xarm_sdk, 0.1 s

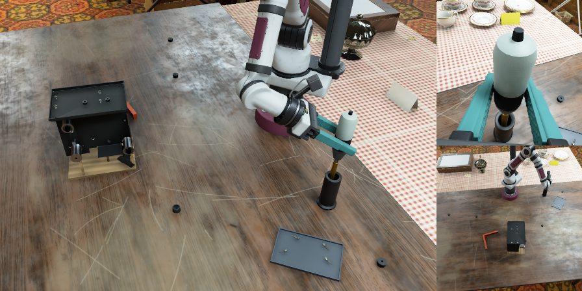R 274 218 197, -29 83 -48, 94 33 0, 37. Camera 1024 250 795, -68 -31 -66, -42 91 1
arm.set_servo_cartesian([274.2, 218.5, 196.9, -179.9, -61.4, 109.2])
arm.set_gripper_position(392)

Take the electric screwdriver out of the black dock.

arm.set_servo_cartesian([277.8, 213.1, 250.4, -179.7, -62.1, 104.4])
arm.set_gripper_position(0)
